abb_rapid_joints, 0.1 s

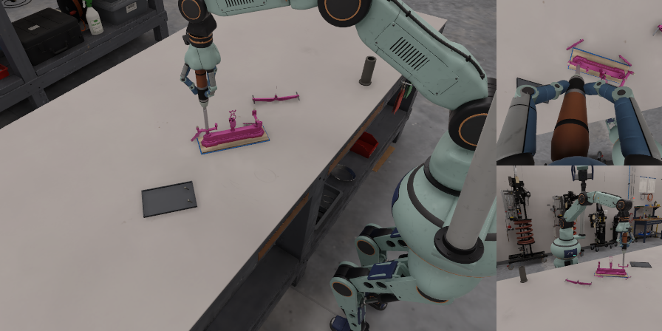R joints -14 44 55 -3 70 155, 622 155 212, 4 0 -100, -77 -64 -3, 22, tips 0 -25 144, 14 7 142, -14 7 142. Torso joints 253. Base. Camera -13 787 836, 42 -55 -73, -80 -60 -1
MoveAbsJ [-14.1,43.9,55.2,-2.7,69.9,154.9], vmax, fine, tool0;
g_MoveTo 21.8;
Set_thumb [0.0,-25.1,144.3];
Set_index [14.0,7.2,142.2];
Set_middle [-14.1,7.3,142.0];
Set_torso [253.0];
Set_base [0.0,0.0,0.0];

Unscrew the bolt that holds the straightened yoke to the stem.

MoveAbsJ [-14.0,44.0,55.2,-2.5,69.9,149.2], vmax, fine, tool0;
g_MoveTo 7.1;
Set_thumb [0.0,3.8,128.3];
Set_index [-5.1,-9.8,126.1];
Set_middle [5.8,-9.7,126.0];
